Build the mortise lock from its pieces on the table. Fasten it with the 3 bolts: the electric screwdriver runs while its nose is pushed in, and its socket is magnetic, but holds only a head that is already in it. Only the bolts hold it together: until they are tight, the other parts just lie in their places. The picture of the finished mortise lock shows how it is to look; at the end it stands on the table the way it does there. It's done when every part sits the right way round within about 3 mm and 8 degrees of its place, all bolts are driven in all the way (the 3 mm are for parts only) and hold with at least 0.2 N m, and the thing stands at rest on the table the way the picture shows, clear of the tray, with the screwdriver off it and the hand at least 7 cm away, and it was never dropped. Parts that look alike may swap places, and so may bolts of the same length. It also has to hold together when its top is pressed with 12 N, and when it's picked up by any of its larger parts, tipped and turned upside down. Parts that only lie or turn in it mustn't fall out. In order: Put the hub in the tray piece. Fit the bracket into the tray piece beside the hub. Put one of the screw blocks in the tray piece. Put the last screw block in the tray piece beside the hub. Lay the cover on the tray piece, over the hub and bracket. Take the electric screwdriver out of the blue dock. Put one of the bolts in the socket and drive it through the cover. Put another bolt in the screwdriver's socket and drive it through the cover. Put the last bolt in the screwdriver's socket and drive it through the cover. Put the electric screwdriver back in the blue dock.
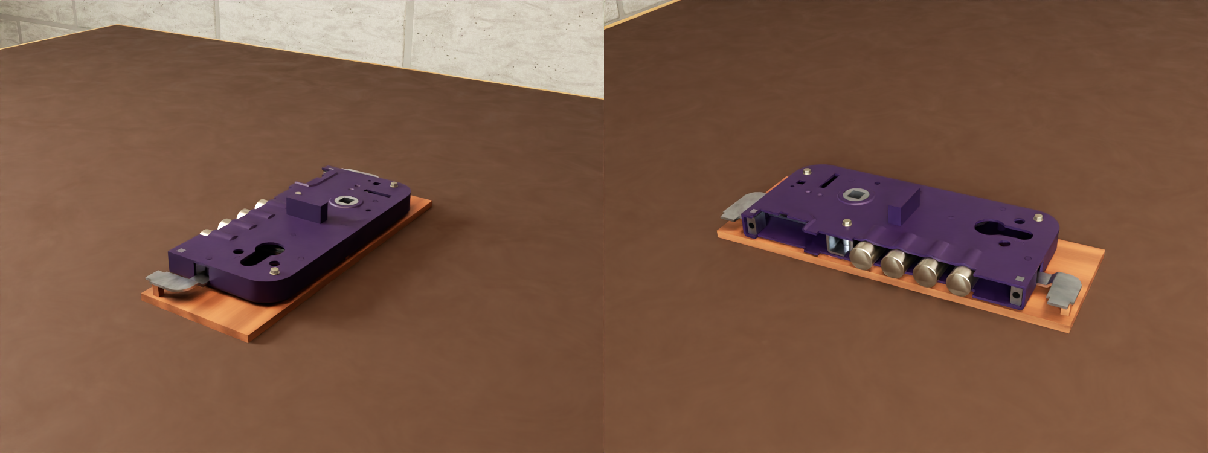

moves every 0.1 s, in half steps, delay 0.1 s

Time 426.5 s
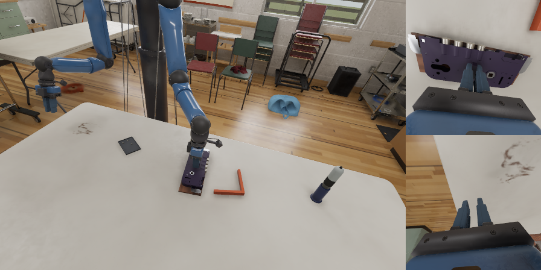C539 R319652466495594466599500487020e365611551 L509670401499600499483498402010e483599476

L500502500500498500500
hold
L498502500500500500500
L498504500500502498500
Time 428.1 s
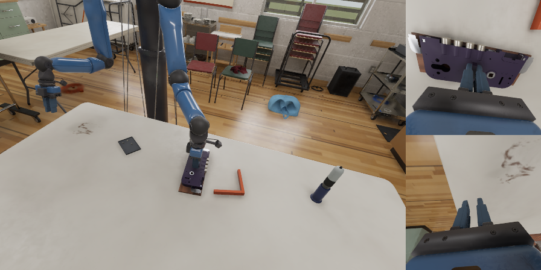C539 R319652466496594466599500487020e365611551 L509670401501600500482500402010e482599475

hold
hold
hold
hold
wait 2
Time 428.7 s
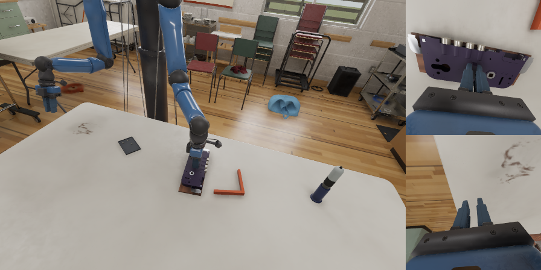C539 R319652466496594466599500487020e365611551 L509670401500600500482500402010e482599475

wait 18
L500506500502500500514
L500506500502500500508
hold
hold
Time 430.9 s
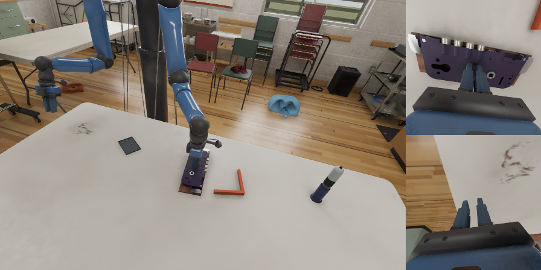C539 R319652466496594466599500487020e365611551 L509670401500600500482500402015e482599475

hold
L502490502
L502474502
L502466500
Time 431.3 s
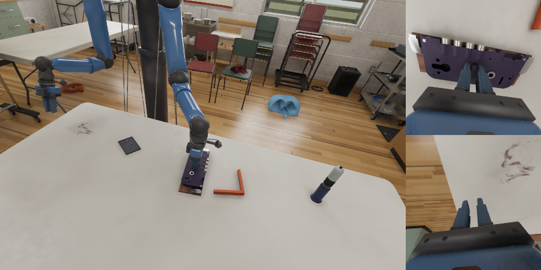C539 R319652466495594466599500487020e365611551 L509669401500600500482501402018e482599475

L502468500
L500478500
hold
hold
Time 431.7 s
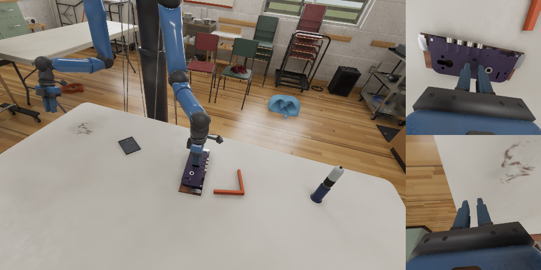C539 R319652466495594466599500487020e365611551 L509663401500600500482500402018e482599476

hold
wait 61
L500496502
L500486502
L498478500
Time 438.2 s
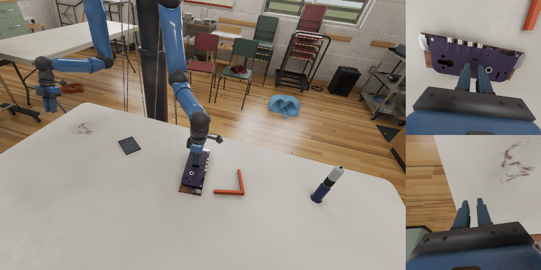C539 R319652466495594466599500487020e365611551 L509663401500600501482501402018e482599476

L500476500
L500482500
L500490500
L500496500
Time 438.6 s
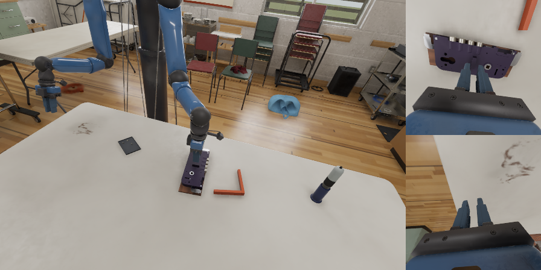C539 R319652466495594466599500487020e365611551 L509659401500600500482500402018e482599476

hold
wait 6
B499504500
B498509500
B497514500
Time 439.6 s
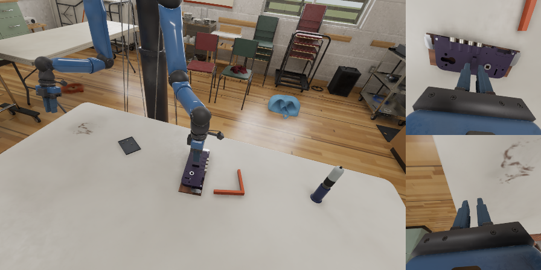C539 R319652466496594466599500487020e366611551 L510658401501600501482501402018e483599476

L504502499500500500500 B496519500
L504502499 B495525500
B494529499
B493533499
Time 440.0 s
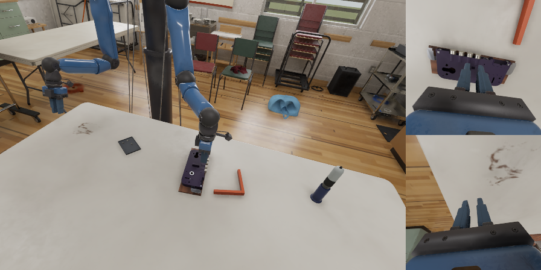C539 R329652465496594466599500487020e374611550 L519658399501600500482501402018e491599475

B492537500
B491541500
B490544500
B490547500
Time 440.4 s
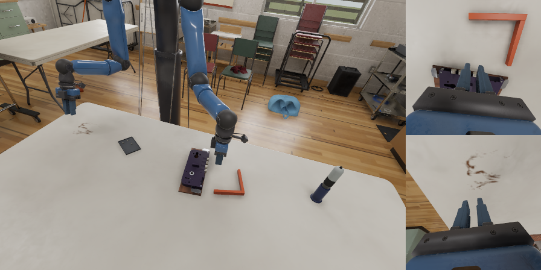C539 R346652463496594466599500486020e390611548 L536658398501600501482501402018e507599473

B490549500
B489551499
B489552499
B489553499
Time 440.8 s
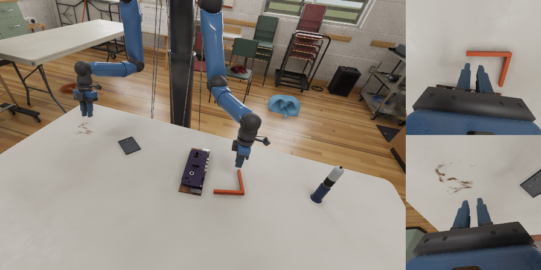C539 R369652461495594466599500486020e412611546 L559658395501600501482501402018e529599471

B489553500
B489553500
B489552500
B489551499
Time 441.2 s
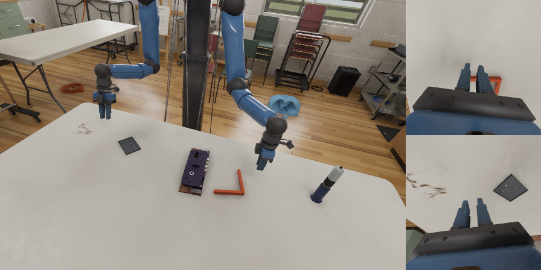C539 R393652458495594466599500486020e436611543 L583658392501600500482501402018e553599468

B489548499
B490546500
B491544500
B492541500
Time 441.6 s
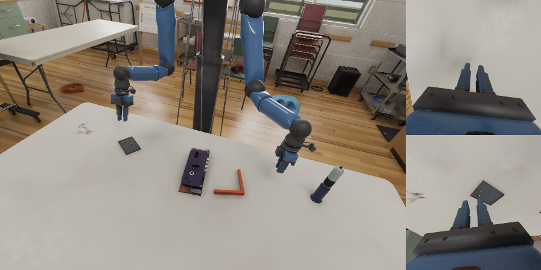C539 R414652456495594466599500486020e458611541 L604658390501600500482501402018e575599466

B492536500
B493532500
B494528499
B495524499
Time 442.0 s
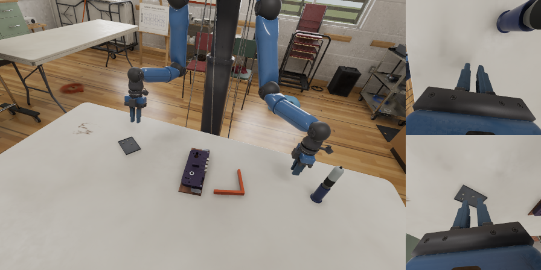C539 R430652455495594466599500486020e475611540 L620659388501600501482501402018e592599464

B496519500
B497514500
B498508500
hold
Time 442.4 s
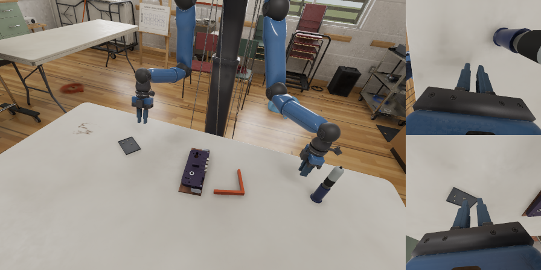C539 R438652454495594466599500486020e484611539 L628659387501600501481501402018e601599463

hold
hold
hold
hold
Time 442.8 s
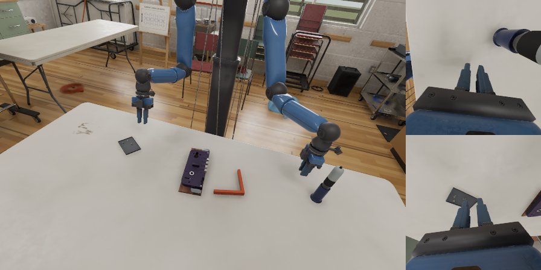C539 R438652454495594466599500486020e485611539 L628658388501600500481501402018e601599463

hold
hold
hold
hold
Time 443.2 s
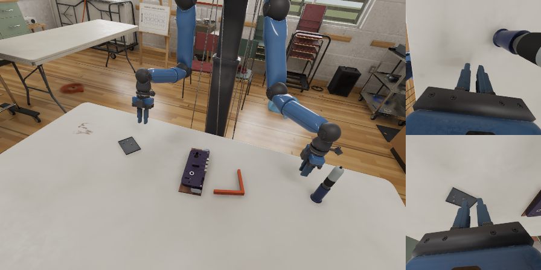C539 R438652454495594466599500486020e485611539 L628659387501600501481501402018e601599463

hold
hold
hold
hold
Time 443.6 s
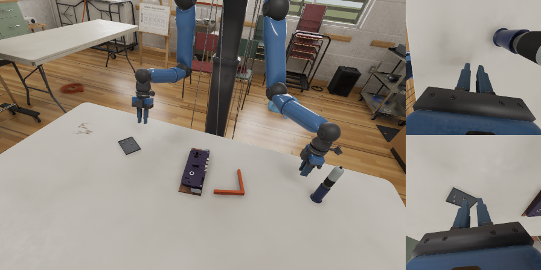C539 R438652454495594466599500486020e485611539 L628658388501600501481501402018e601599463

hold
hold
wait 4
L500498502500500500540
L507490509499494504540
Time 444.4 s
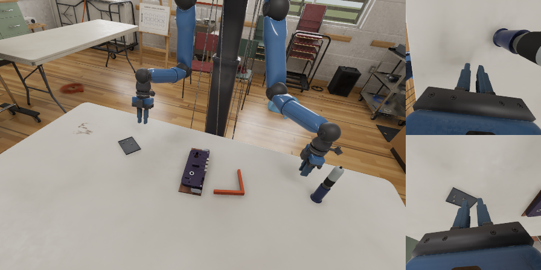C539 R438652454495594466599500486020e485611539 L628658388501600501481501402018e601599463

L517480520495488511540
L526470531492480517540
L533462538493476521536
L537458538491474523500
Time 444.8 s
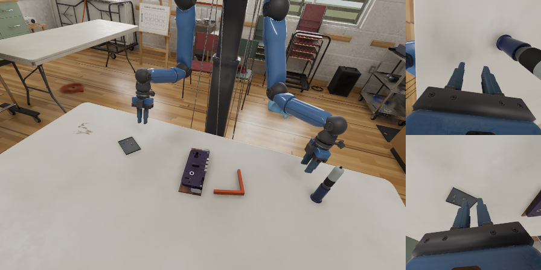C539 R438652454495594466599500486020e485611539 L632653393491600496493495400048e603601467

L537458534491474525500
L534462530493474525500
L531464524493474523500
L531466518491474523500
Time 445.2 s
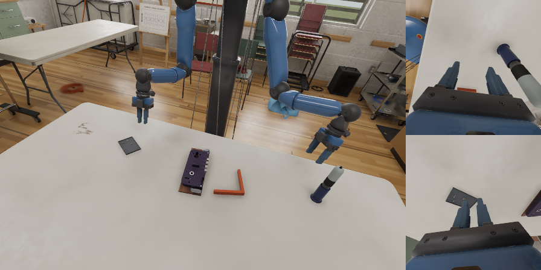C539 R438652454495594466599500486020e485611539 L640644400475596486515489402062e609602472

L530468510491474523500
L527472503491474523500
L524476495491474523500
L521478487491474523500
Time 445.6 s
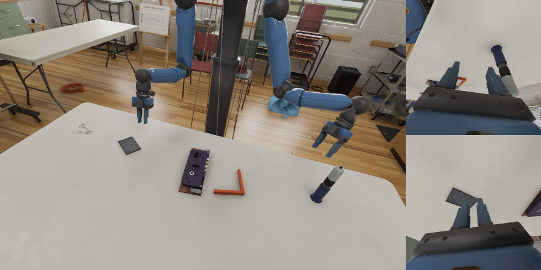C539 R438652454495594466599500486020e485611539 L646638401463589473536487408062e614601475

L520480481493474523500
L519484475493474523500
L520486469491474523500
L519486463489472522500
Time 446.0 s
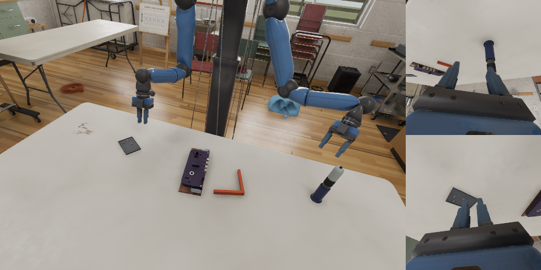C539 R438652454495594466599500486020e485611539 L651634397454579459556490418062e619599475

L517488458491472521500
L515490456491474523500
L512494454491474523500
L502504455492480517500
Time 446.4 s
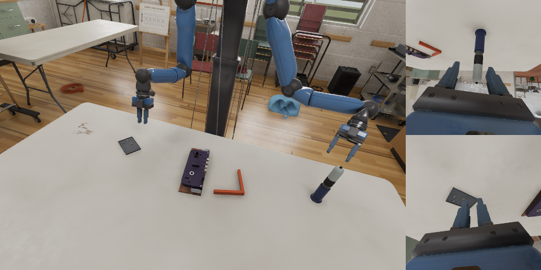C539 R438652454495594466599500486020e485611539 L654632388451569446571496430062e623597473

L492514457495488509500
L485520464499494504500
L482522472
L486516484
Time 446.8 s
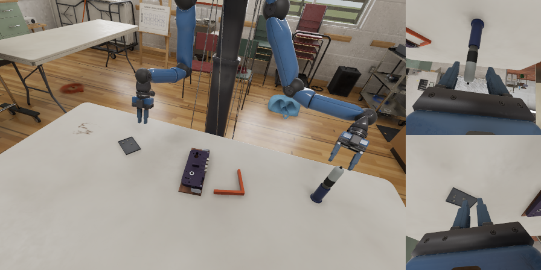C539 R438652454495594466599500486020e485611539 L652635378451562439578501438062e623596470

hold
hold
hold
hold
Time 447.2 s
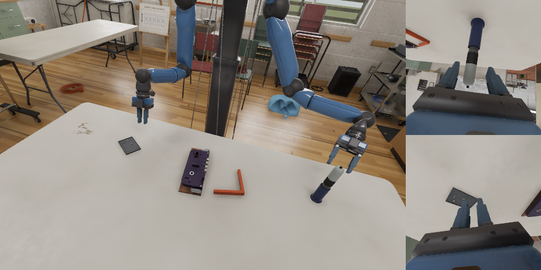C539 R438652454495594466599500486020e485611539 L651636377451562439579500438062e623596469

hold
hold
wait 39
L498502498
L491510491
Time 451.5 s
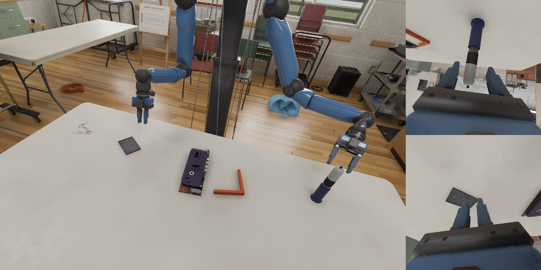C539 R438652454495594466599500486020e485611539 L651637377451562439579500438062e623596469

L484518484
L479522478
L477524479
L479526476
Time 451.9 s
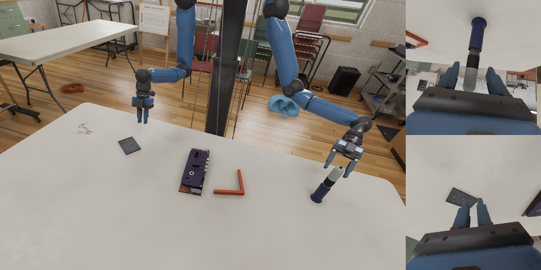C539 R438652454495594466599500486020e485611539 L647641373451562439578500438062e622595468

L483524476
L485518480
L486514486
L491512489
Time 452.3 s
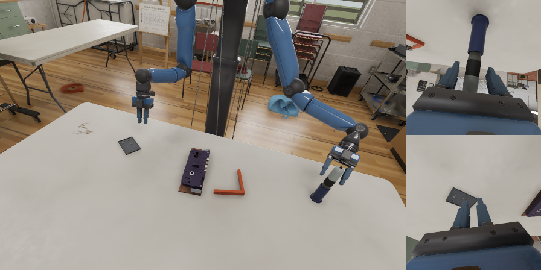C539 R438652454495594466599500486020e485611539 L643646369451562439578500438062e621594465

L493508491
hold
hold
L500498500498498500460
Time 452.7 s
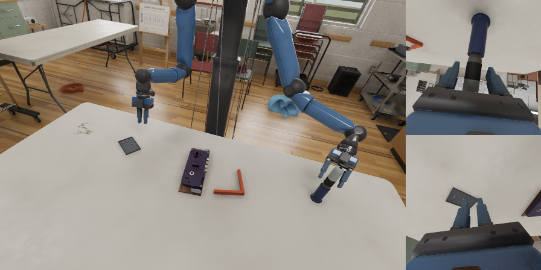C539 R438652454495594466599500486020e485611539 L642647367451562439578500438062e621594464

L500498502498498500460
L500500502500500500460
hold
L500500500500500500460
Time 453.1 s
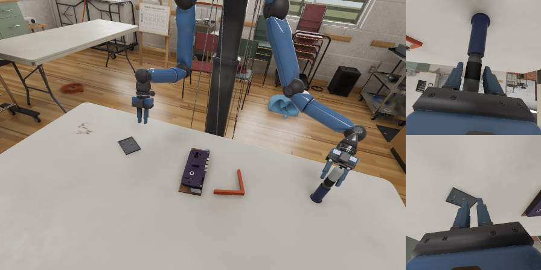C539 R438652454495594466599500486020e485611539 L642647367452562438579500438039e621594464

L500500500500500500490
L500500500500500500490
L500500500500500500490
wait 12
L500496500
L500486500
L500470500
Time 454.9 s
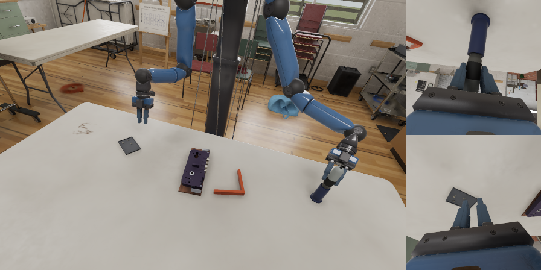C539 R438652454495594466599500486020e485611539 L642647367452562438579500438034e621594464

L500456500
L498444502
L498434502
L500426502
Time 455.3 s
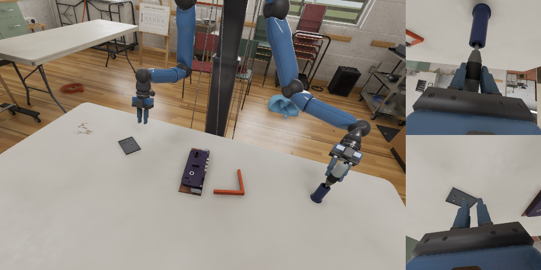C539 R438652454495594466599500486020e485611539 L642639367452562438579500439034e620595465

L502424500
L502426500
L500440500
L500456500
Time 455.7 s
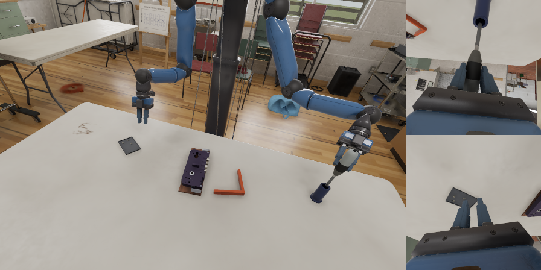C539 R438652454495594466599500486020e485611539 L642623367452562438579500439034e620595465

L498478502
hold
hold
L500498500
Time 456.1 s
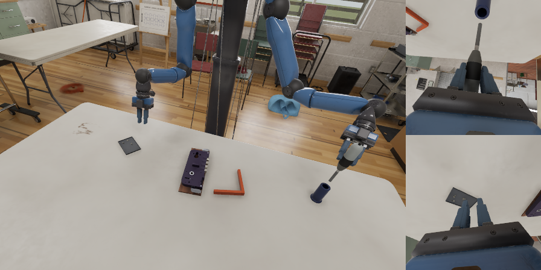C539 R438652454495594466599500486020e485611539 L642618367452562438579500439034e620595465

hold
hold
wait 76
R493502495500502500494
R484508482500508500500
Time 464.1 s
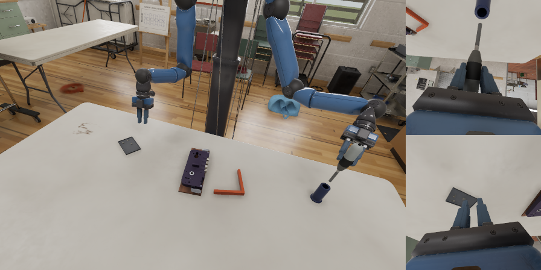C539 R438652454495594466599500486020e485611539 L642618367452562438579500438034e620594465

R468514468498514500500
R454518453498520500500
R444522443498526500496
R439526435498528502500
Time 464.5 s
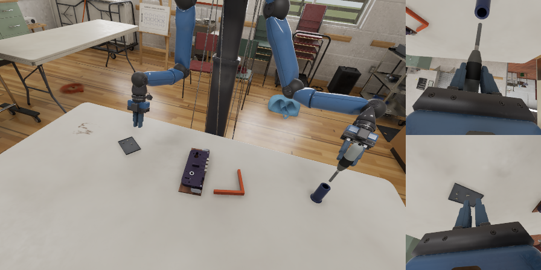C539 R431655447492594466597500476014e480610532 L642618367452562438579500438034e620594465

R435526436498528502500
R438526437496528501500
R445526445496524501500
R456526457498518502500 L500496502
